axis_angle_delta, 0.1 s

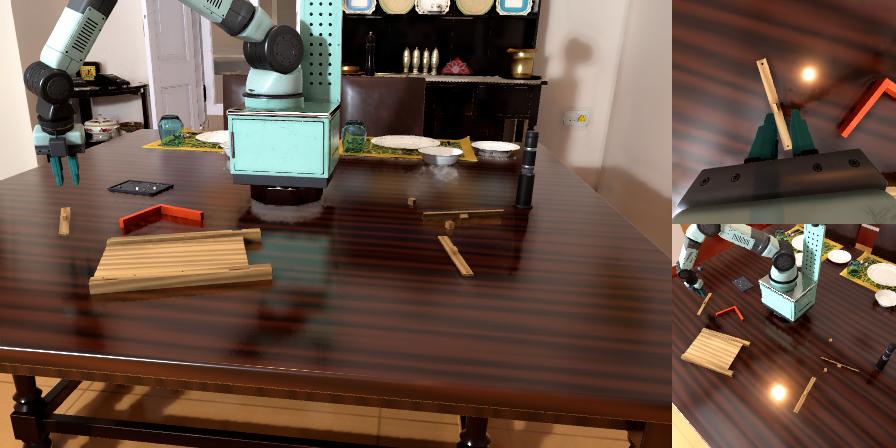R 299 -437 105, -25 -12 -96, -41 91 -1, 22. Camera 1436 313 429, -94 -12 -33, -13 99 1

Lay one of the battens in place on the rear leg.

position: 0.1 -1.7 -3.9; rotation: -0.22 0.53 0.82 5.5
